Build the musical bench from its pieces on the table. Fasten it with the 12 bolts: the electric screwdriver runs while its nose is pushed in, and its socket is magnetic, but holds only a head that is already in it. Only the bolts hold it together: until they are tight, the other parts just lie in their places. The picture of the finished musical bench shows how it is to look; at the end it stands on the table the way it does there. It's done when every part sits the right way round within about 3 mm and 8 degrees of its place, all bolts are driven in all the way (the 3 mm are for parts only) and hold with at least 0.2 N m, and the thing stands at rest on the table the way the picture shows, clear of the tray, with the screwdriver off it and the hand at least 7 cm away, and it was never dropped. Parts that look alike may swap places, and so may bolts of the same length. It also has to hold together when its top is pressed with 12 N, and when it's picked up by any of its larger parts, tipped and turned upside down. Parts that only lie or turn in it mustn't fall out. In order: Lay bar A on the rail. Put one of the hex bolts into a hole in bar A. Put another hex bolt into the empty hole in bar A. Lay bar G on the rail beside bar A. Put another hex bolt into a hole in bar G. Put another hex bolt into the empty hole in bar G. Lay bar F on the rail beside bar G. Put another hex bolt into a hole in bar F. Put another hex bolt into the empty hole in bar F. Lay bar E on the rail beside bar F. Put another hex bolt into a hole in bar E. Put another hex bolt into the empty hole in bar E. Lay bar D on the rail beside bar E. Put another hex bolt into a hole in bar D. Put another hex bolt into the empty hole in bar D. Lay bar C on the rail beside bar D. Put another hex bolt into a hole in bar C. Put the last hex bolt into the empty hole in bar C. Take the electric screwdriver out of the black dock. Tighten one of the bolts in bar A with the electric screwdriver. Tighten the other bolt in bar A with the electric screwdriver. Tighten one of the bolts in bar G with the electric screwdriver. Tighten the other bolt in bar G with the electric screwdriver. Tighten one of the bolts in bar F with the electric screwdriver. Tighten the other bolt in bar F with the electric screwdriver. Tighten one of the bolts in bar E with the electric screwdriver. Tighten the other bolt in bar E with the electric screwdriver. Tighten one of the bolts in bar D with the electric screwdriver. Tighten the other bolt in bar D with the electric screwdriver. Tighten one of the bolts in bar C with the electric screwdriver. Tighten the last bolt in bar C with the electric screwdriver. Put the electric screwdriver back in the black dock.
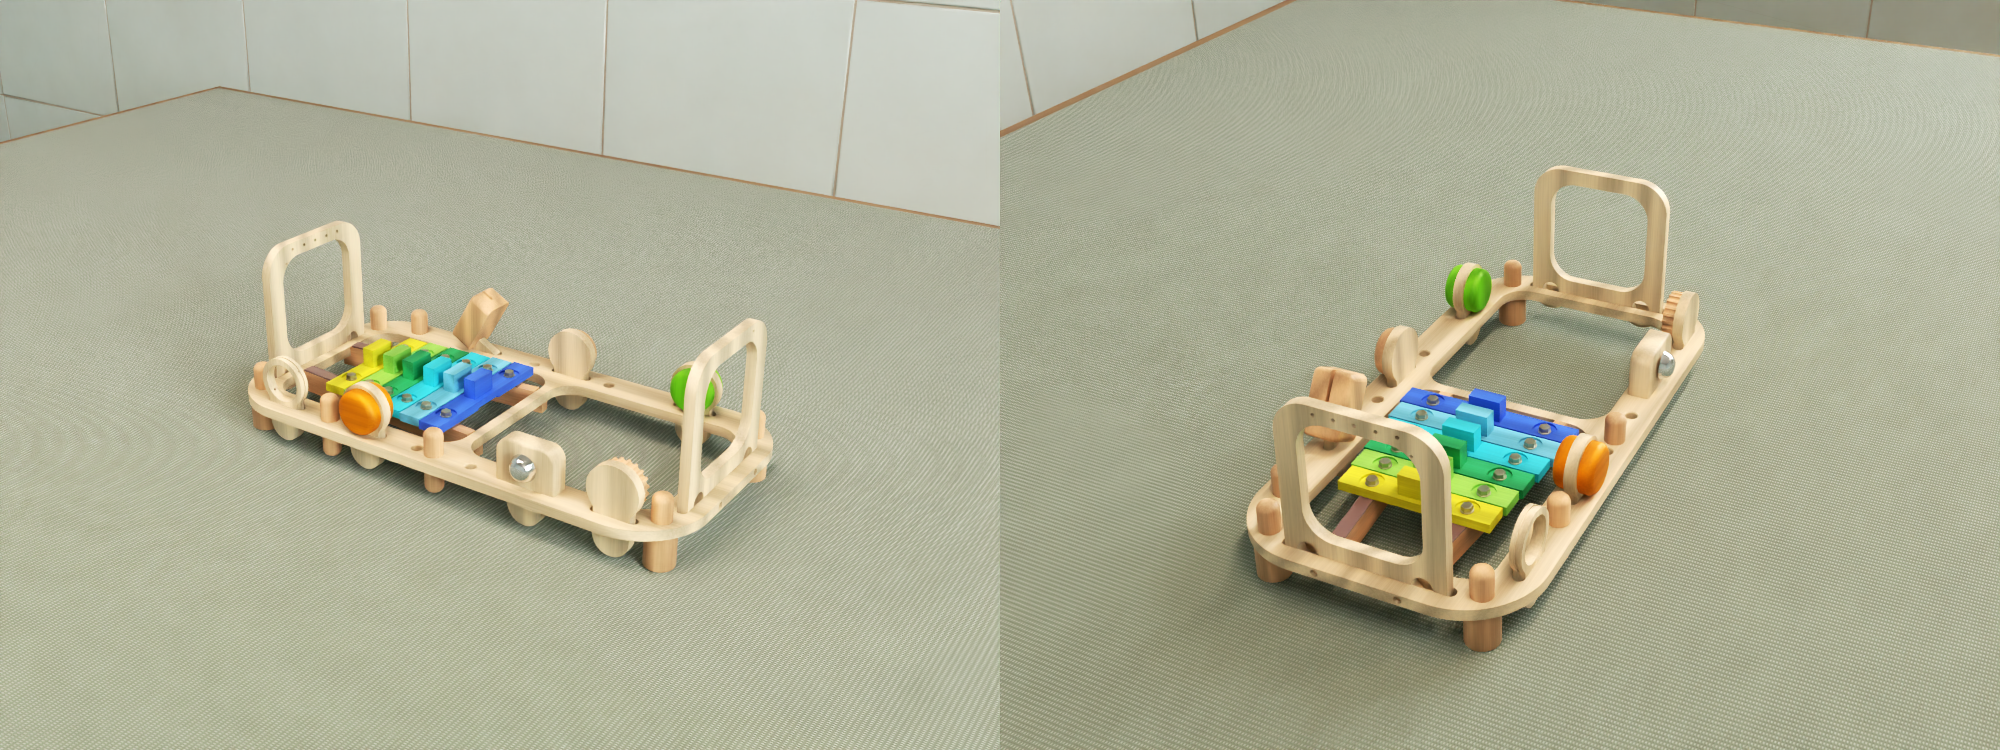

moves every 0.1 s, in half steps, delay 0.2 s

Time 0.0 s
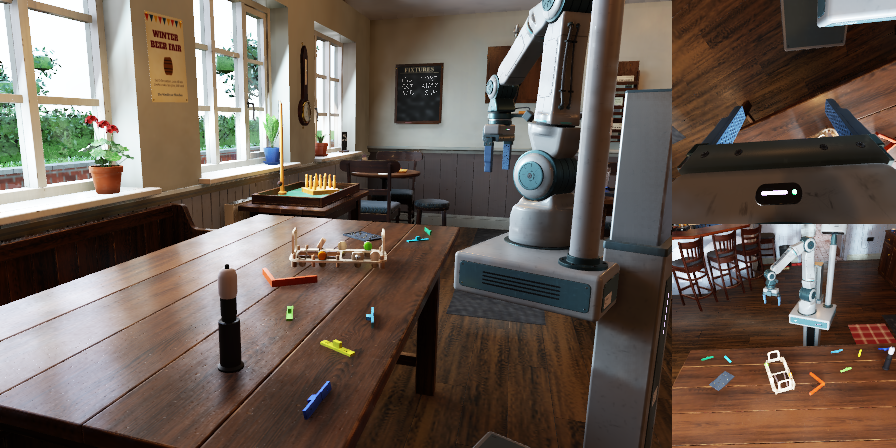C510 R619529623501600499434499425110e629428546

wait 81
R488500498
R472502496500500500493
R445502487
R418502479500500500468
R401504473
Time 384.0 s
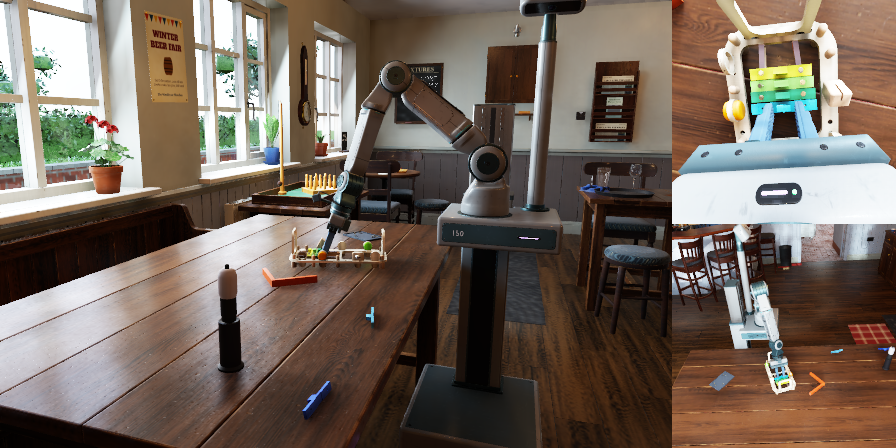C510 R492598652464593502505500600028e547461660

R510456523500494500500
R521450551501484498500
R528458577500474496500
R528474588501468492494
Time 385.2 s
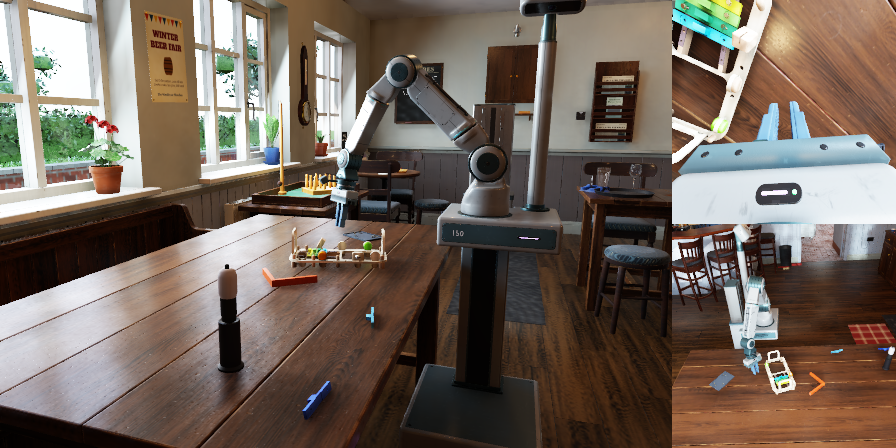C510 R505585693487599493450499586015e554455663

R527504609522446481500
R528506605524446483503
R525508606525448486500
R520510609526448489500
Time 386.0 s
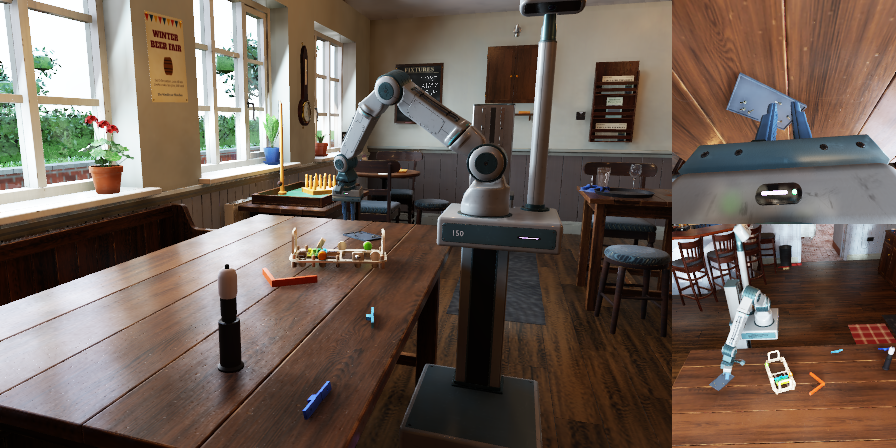C510 R516588742506597526402500521014e548467678

R518534569506474500500
R512536552504482501500
R507530531502488501500
R503522514502492501500
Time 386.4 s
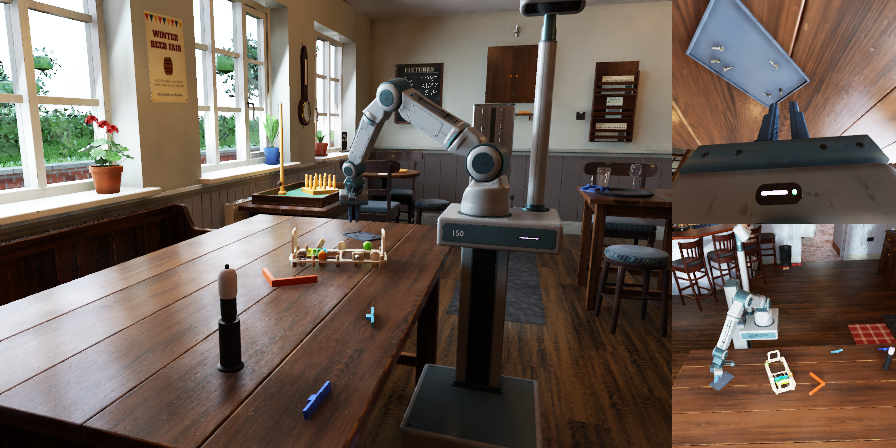C510 R519593758500595532400500500014e551471687

R503512503
hold
hold
hold
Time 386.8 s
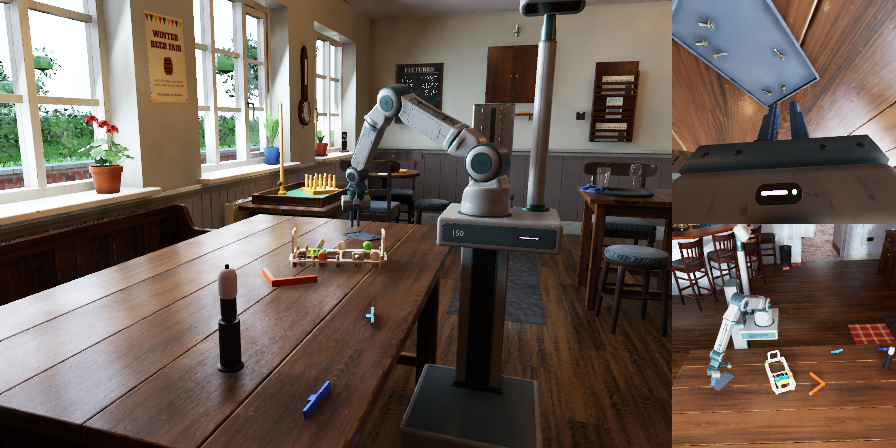C510 R520598762498594533400500493014e551475692

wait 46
R500502500502500501500
R501502498508500501500
R500504494519502501500
R498506493527502502500
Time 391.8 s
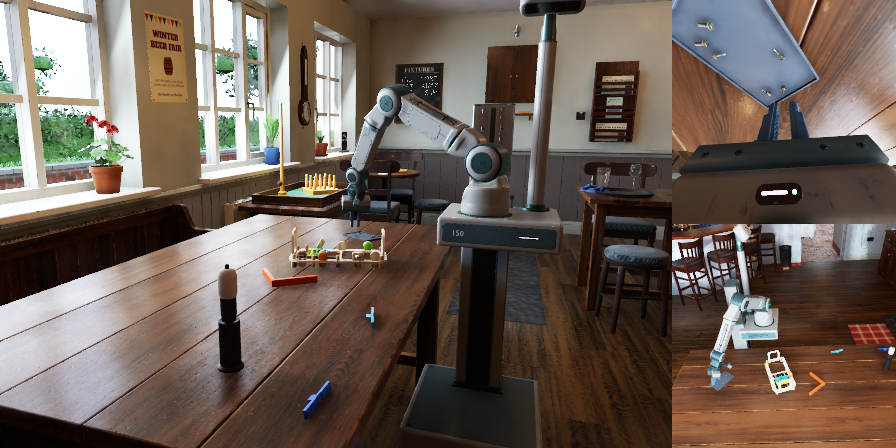C510 R521599762497593535400500494014e550475690

R498506493533502502500
R501506496538502502500
R502506494540504501500
R500506496539504500500
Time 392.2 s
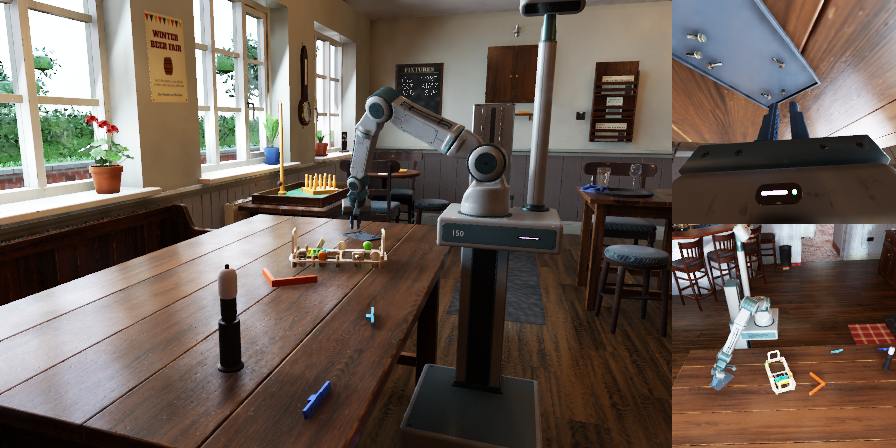C510 R521600761497585553400499495014e541479678

R499504497533502502500
R501504498527502502500
R500504500522502500500
R498502499513500499500
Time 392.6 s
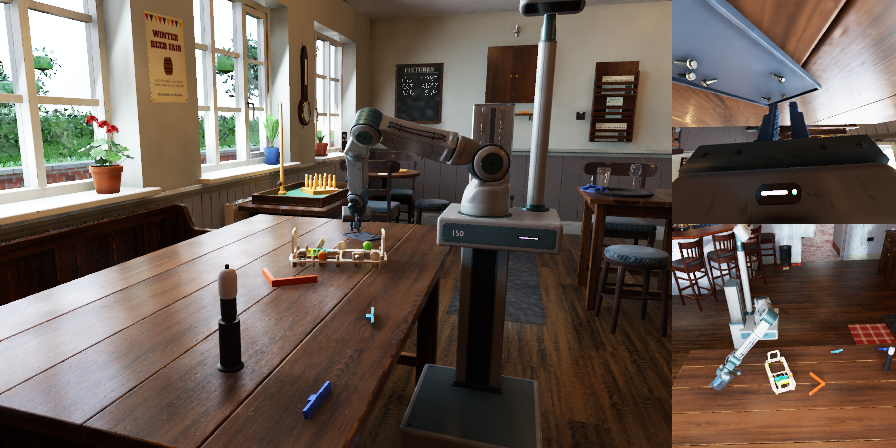C510 R521601761497569572400499497014e527497655

R498502499506500500500
R502506501
R500508500
R498508499
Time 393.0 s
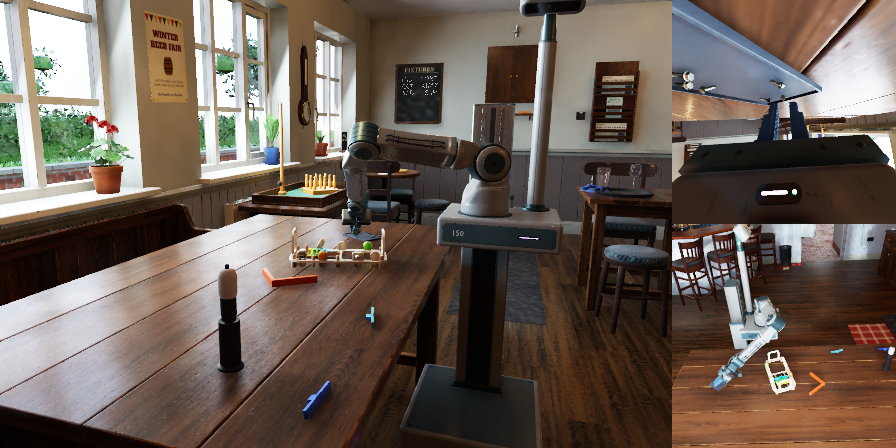C510 R521601761498563578400499497014e523508645

R500506500
R500508500
R500506500
R500506500
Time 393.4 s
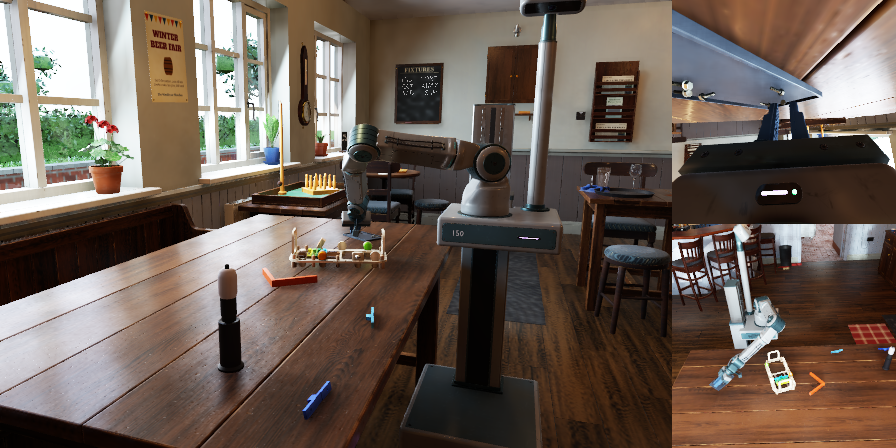C510 R520603761498563578400499497014e523509645

R501504498500500500496
hold
R500504500500500500497
hold
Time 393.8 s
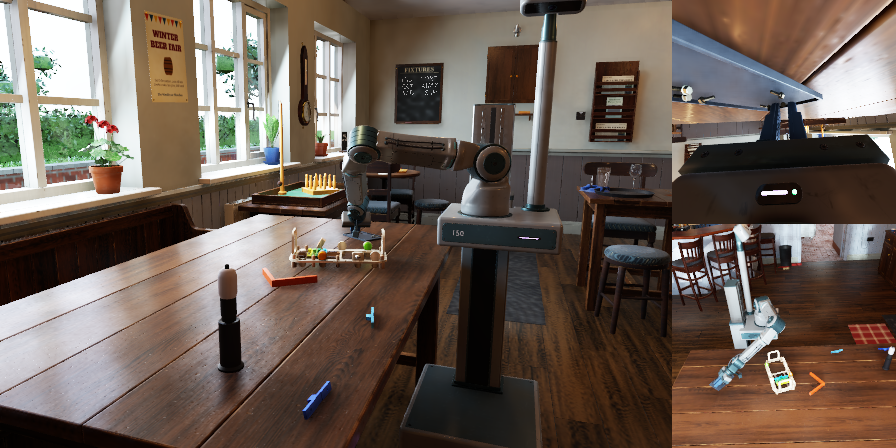C510 R520603761497562578400499497010e523510645

R500504500500500500497
hold
hold
hold
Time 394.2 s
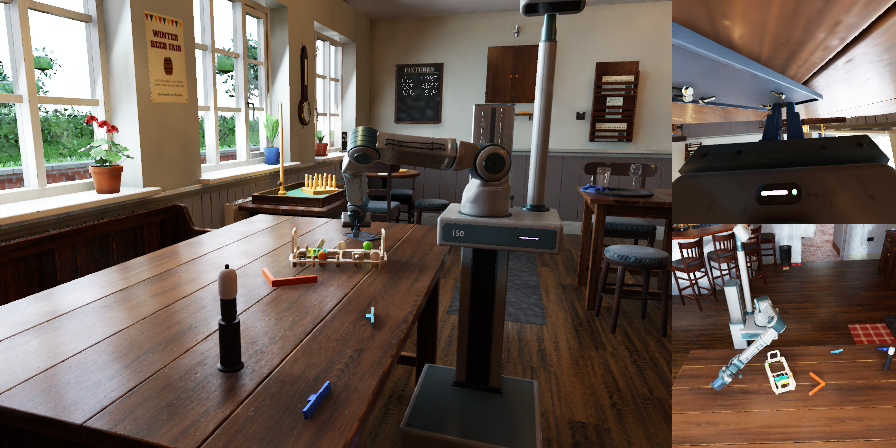C510 R520603761498562578400499497006e523511645

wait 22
R500494500496500500500
R500480500492500499500
R500466500479500498500
R500458496462500498500
R497450490449500500500
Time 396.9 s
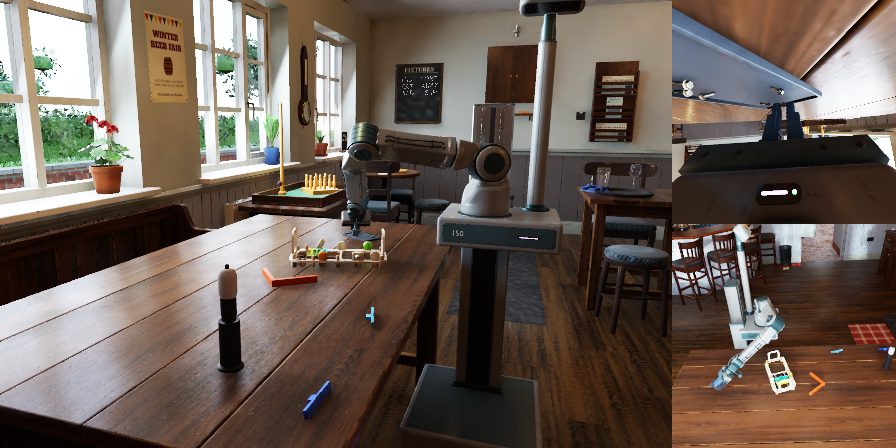C510 R520602760498564577400500497006e524507647

R493440480441500498500
R490436466436498499500
R487440450436494499500
R486450441441482497500
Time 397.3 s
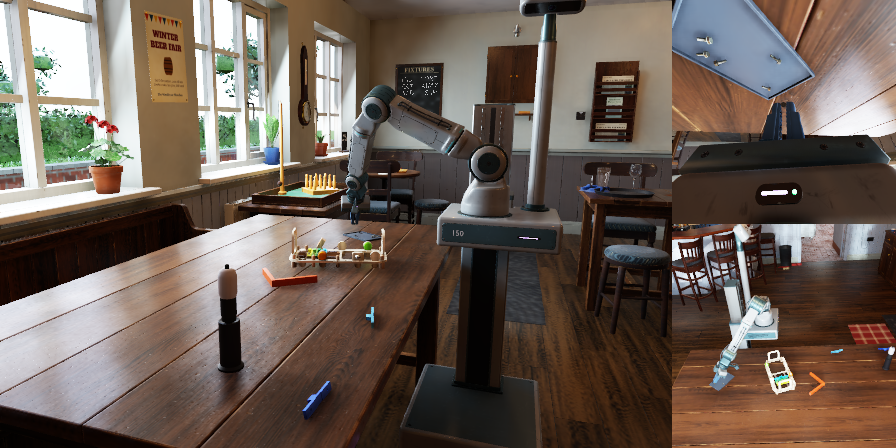C510 R520593758499586551400500498006e540475671

R483464440451464494500
R483476444462450494500
R485484445472442494500e535494533
R485488445482438495500
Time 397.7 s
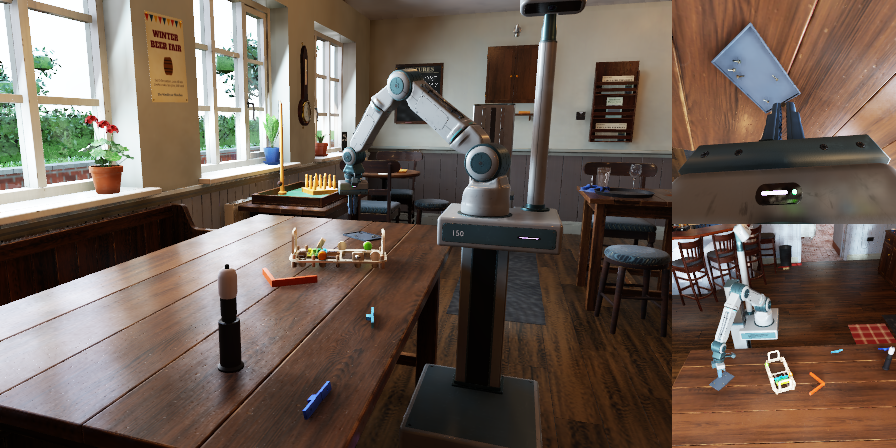C510 R516582744498599510402500480006e562462691

R489492446491436496500
R490494449496436499500
R488494453498436499500
R489494455500436500500
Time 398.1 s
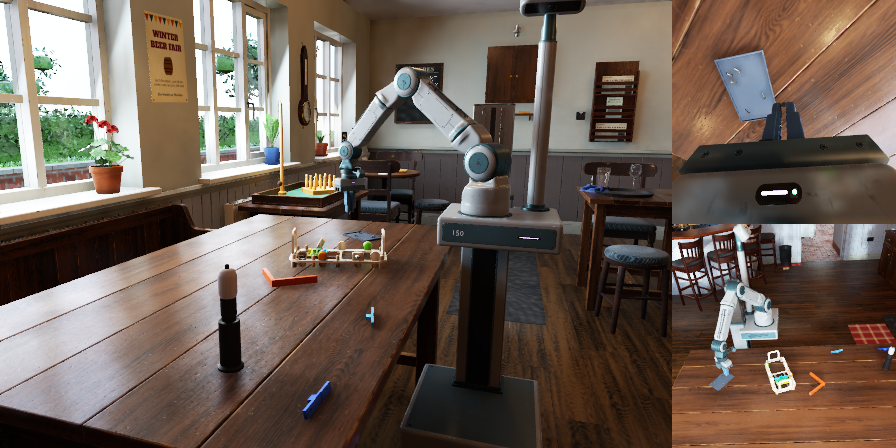C510 R513579733500600499421499438006e566460692

R489496455500436500500
R489496455500436500500e511492500
R489496457500436500500
R490496460500436500500
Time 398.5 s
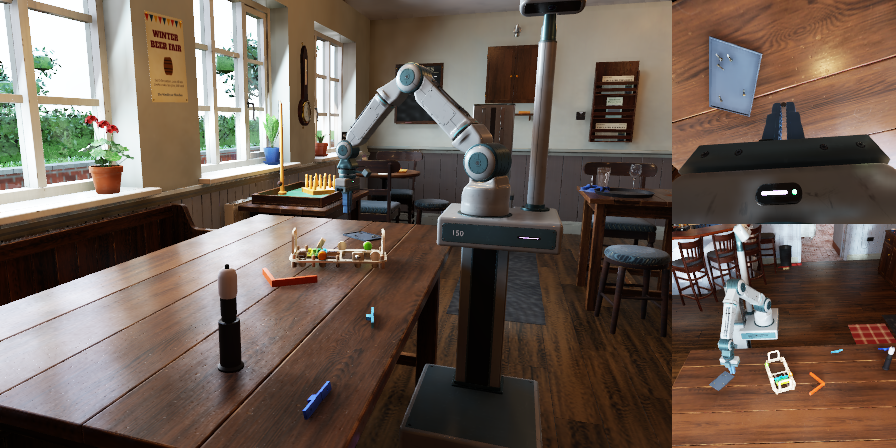C510 R511578723501600499459499409006e568457691

R490498460500438500500
R491498458500438500500
R492500460500436500500
R492500460500436500500
